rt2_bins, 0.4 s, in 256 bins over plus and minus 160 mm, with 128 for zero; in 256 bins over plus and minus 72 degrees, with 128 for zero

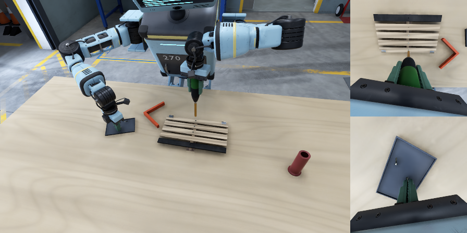R 481 -258 15, -1 0 -100, 50 86 0, 1. L 374 119 213, 1 0 -100, -23 -97 0, 37. Base. Camera 1078 236 767, -68 -21 -70, -23 97 -7

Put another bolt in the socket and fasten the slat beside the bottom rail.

0 124 139 160 137 142 116 255 128 128 128 128 128 128 255 128 128 128
